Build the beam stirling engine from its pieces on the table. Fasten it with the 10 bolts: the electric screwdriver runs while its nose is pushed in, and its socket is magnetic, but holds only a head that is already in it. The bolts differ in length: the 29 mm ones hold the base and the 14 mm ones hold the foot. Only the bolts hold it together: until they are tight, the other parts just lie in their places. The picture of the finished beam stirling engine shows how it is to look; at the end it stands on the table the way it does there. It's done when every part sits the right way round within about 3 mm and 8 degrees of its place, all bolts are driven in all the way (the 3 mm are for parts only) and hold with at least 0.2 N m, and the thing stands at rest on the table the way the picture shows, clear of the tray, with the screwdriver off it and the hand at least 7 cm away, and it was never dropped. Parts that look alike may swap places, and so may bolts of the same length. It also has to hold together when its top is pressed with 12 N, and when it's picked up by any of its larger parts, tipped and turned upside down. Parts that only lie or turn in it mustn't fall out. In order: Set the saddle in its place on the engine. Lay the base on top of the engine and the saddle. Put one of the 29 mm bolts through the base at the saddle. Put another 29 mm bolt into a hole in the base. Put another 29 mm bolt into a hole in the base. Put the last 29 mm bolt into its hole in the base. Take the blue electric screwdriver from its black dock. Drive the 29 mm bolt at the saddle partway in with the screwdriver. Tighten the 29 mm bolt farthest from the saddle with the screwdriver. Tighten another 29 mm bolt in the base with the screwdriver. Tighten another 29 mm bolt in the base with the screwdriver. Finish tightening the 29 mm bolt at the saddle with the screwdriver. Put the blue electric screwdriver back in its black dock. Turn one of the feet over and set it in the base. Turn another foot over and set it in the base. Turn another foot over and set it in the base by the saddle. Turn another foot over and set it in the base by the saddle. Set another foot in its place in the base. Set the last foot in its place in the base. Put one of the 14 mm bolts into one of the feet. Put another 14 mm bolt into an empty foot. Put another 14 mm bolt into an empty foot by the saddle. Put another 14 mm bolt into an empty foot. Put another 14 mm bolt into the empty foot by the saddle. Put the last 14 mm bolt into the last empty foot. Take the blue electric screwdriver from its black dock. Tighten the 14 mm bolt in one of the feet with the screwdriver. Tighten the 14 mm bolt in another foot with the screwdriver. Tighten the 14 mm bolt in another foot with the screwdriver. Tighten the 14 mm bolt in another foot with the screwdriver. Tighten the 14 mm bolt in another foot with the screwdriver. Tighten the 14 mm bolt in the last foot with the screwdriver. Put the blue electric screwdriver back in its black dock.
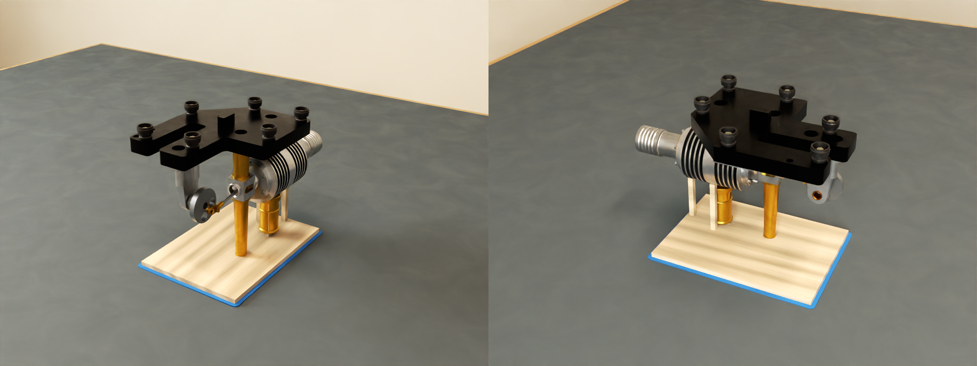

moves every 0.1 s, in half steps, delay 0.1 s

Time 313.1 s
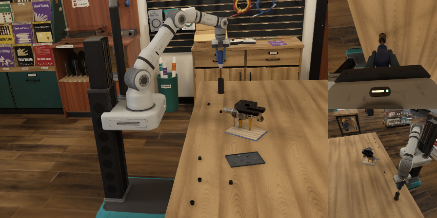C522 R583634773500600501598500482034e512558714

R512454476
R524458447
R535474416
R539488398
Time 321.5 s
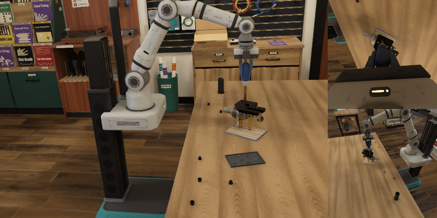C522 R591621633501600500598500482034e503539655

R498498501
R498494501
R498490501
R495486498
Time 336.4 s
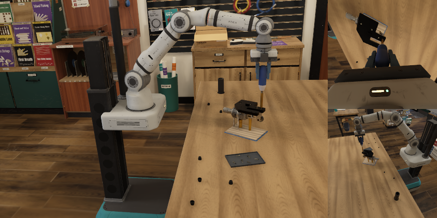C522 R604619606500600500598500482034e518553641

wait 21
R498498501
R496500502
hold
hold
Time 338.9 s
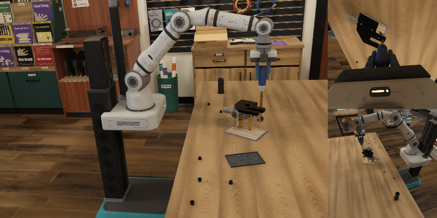C522 R604620607500600500598500482034e518552641

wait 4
R500500500
R500504500
R500504500
R498504501
R498502501
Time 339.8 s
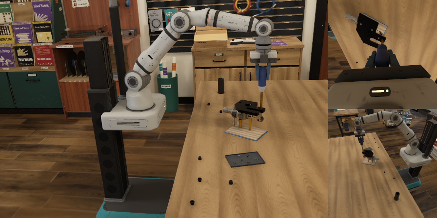C522 R604621607500600500598500482034e518552641

R498504501
R500506500
R500508500
hold
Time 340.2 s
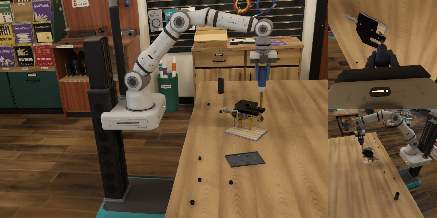C522 R604621607501600500598499482034e518552641

R499508498
hold
R497508499
R498508501
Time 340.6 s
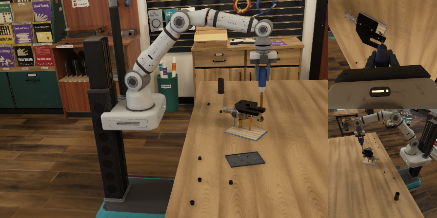C522 R604621607501600500598499482034e518552641

hold
R501510502
hold
hold
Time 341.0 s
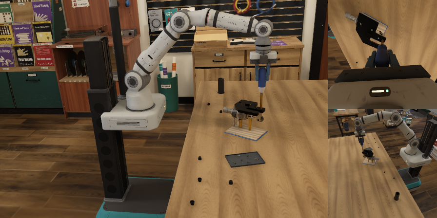C522 R604622607500600500598500482034e518552641

hold
hold
R500508500
R500508500
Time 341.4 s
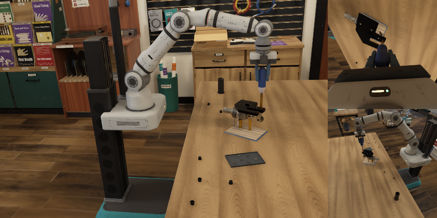C522 R604622607501600500598499482034e518552641

hold
R500508500
hold
hold
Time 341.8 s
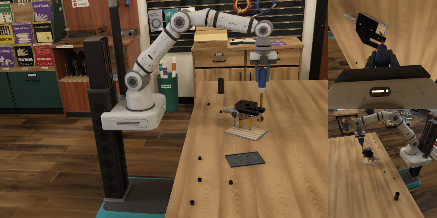C522 R604622607501600500598499482034e518552641

hold
hold
hold
hold
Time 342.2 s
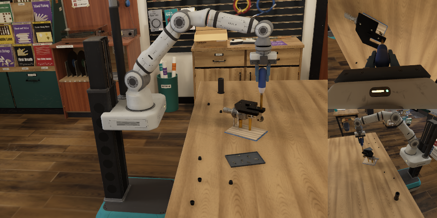C522 R604622607500600500598500482034e518552641

R500508500
hold
hold
R500508500
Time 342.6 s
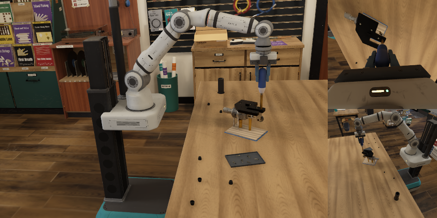C522 R604622607500600500598500482034e518552641

hold
R500510500
hold
hold
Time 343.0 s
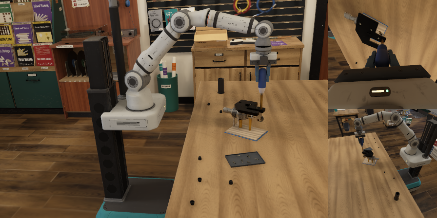C522 R604622607500600500598500482034e518552641

hold
hold
hold
R500510500
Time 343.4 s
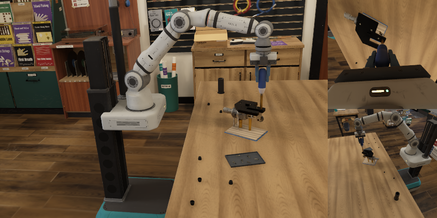C522 R604623607500600500598500482034e518553641

hold
hold
hold
hold
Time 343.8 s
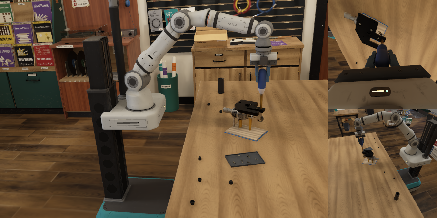C522 R604623607501600500598499482034e518553641

hold
hold
hold
hold
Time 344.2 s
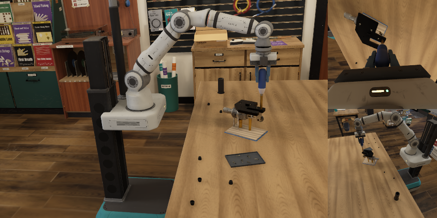C522 R604623607501600500598499482034e518553641

hold
R500508500
hold
hold
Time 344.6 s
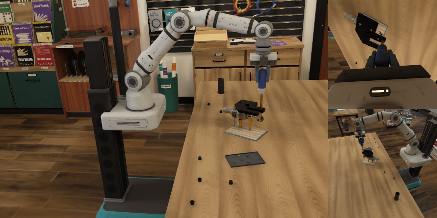C522 R604623607501600500598500482034e518553641

R500510500
hold
R500508500
hold
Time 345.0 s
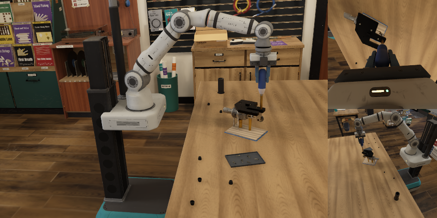C522 R604623607501600500598499482034e518553641

R500508500
hold
hold
hold
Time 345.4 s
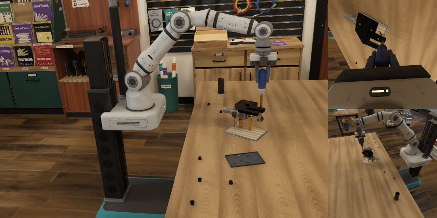C522 R604623607501600500598499482034e518553641

R500510500
hold
R500508500
hold
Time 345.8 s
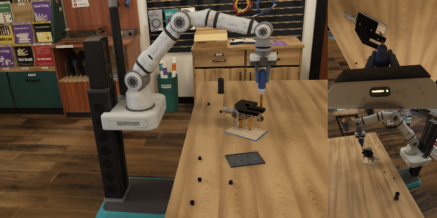C522 R604624607501600500598499482034e518553641

R500508500
hold
R500510500
hold
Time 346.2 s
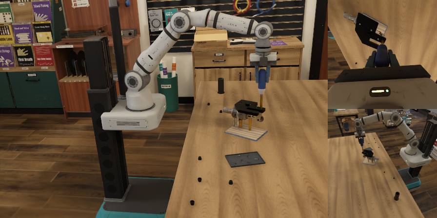C522 R604624607501600500598499482034e518553641

R500508500
hold
R500508500
hold
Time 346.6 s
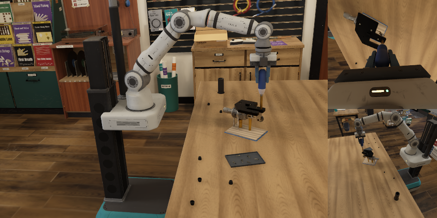C522 R604624607501600500598499482034e518553641

hold
hold
hold
hold
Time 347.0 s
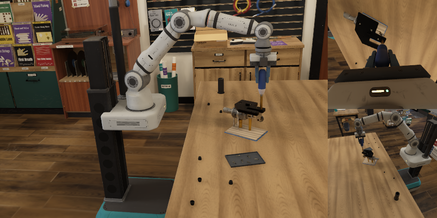C522 R604624607501600500598499482034e518553641

hold
hold
hold
R500510500
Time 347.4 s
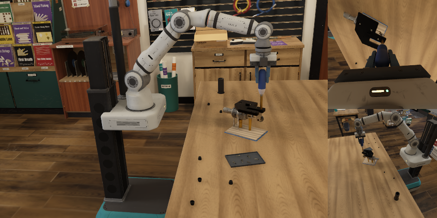C522 R604624607501600500598499482034e518553641

hold
R500508500
R500508500
hold
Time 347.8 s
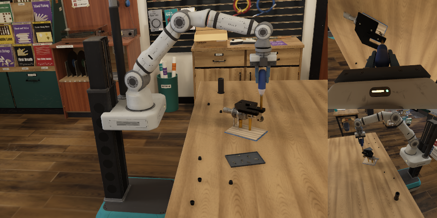C522 R604624607501600500598499482034e518553641

hold
hold
hold
hold
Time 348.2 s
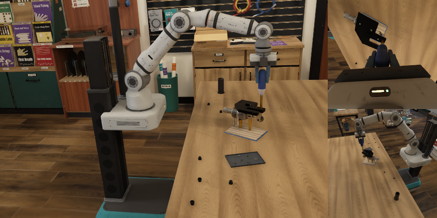C522 R604624607501600500598499482034e518553641

hold
hold
hold
hold
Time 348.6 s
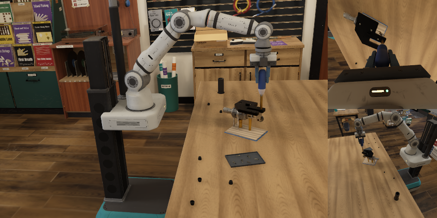C522 R604624607501600500598499482034e518553641

R500504500
R500494500
R499486503
R498480501
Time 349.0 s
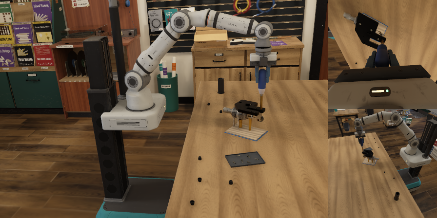C522 R604623607501600500598499482034e518552641

R496470502
R493468504
R487480509
R478492518
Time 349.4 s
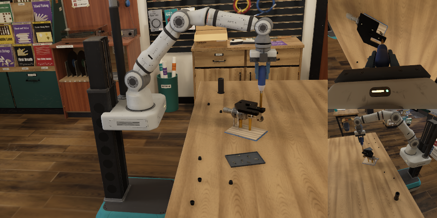C522 R603619607500600500598500482034e517552642

R478500518
R488508511
R497510504
hold
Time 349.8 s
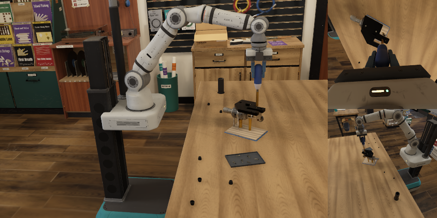C522 R600619610500600500598500482034e514548644

hold
hold
hold
hold
hold
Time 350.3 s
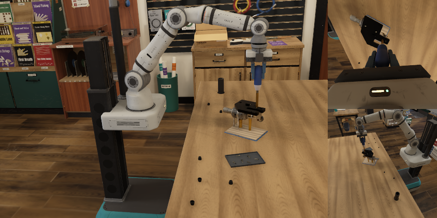C522 R600620610500600500598500482034e514548644

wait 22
R498498501
hold
hold
hold
hold
hold
hold
hold
R498500501
R498504501
R500506500
R500504500
R500506500
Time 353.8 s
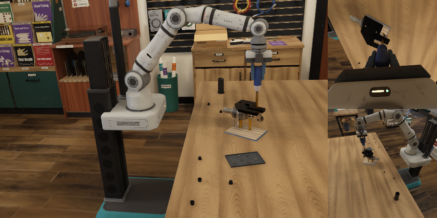C522 R600621610500600500598500482034e514548644

hold
R500508500
hold
hold
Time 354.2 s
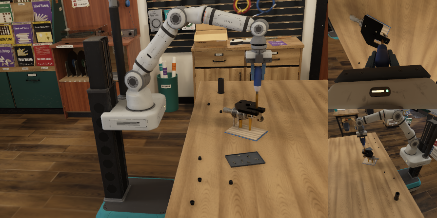C522 R600621610500600500598500482034e514548644

R501506502
R501508502
R500508500
hold
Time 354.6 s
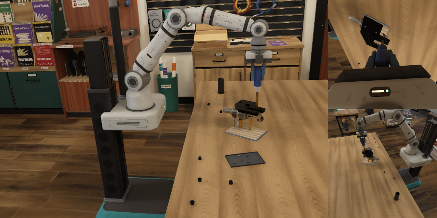C522 R600622610500600500598500482034e514548644

R500506500
R500508500
hold
hold
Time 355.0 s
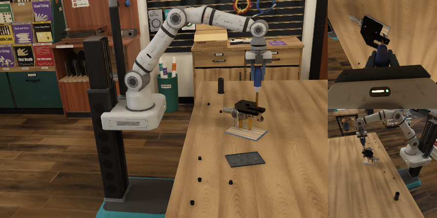C522 R600622610500600500598500482034e514548644

hold
R500508500
hold
hold
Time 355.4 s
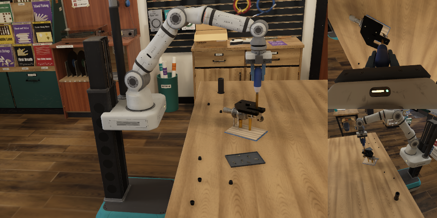C522 R600622610501600500598500482034e514548644

R500508500
hold
R499508498
hold
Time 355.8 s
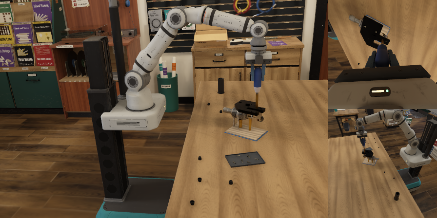C522 R600622610501600500598499482034e514548644

hold
hold
hold
hold
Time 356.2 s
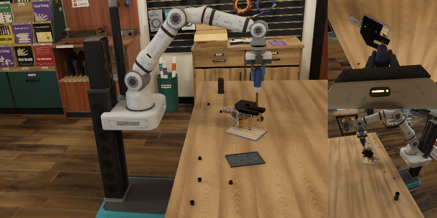C522 R600622610501600500598499482034e514548644

hold
R500508500
hold
hold
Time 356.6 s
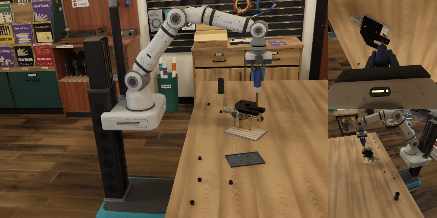C522 R600622610501600500598499482034e514548644

R499508498
hold
R500508500
R500508500
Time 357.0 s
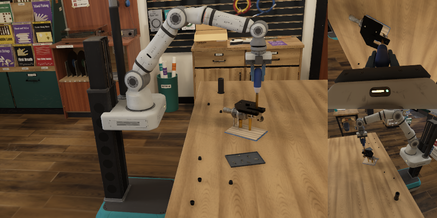C522 R599623610501600500598499482034e514548644

hold
hold
R499508498
hold
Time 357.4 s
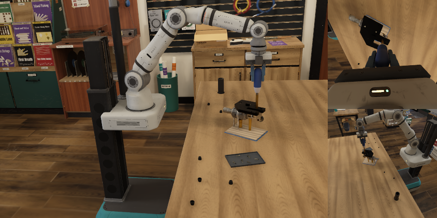C522 R600623610501600500598499482034e514548644

hold
R500508500
hold
hold
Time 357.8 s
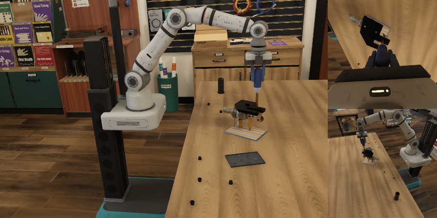C522 R600623610501600500598499482034e514548644

hold
hold
hold
R499508498
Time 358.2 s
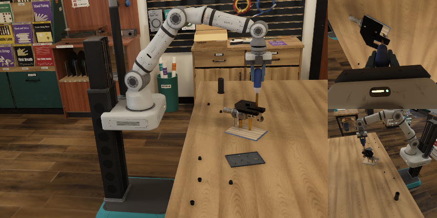C522 R600623610501600500598499482034e514548644

hold
R500510500
R500508500
hold
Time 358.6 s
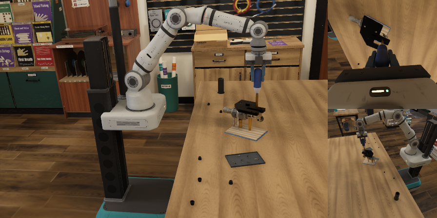C522 R599623610501600500598499482034e514548644

R499508498
hold
hold
R500508500
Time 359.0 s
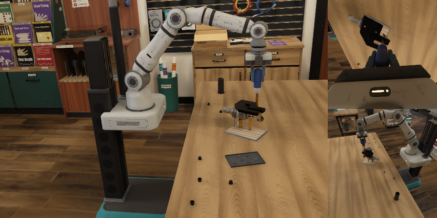C522 R599623610501600500598499482034e514548644

hold
R500510500
hold
hold
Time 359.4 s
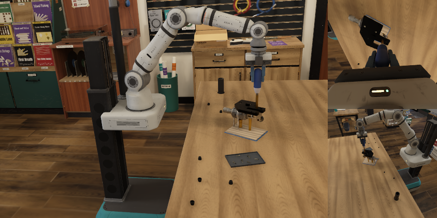C522 R600623610501600500598499482034e514548644

hold
hold
hold
hold
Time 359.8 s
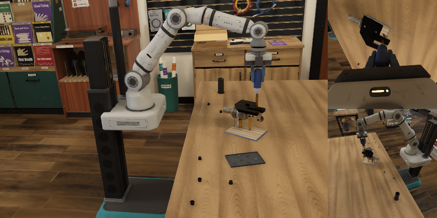C522 R600624610501600500598499482034e514549644

hold
hold
hold
R499510498
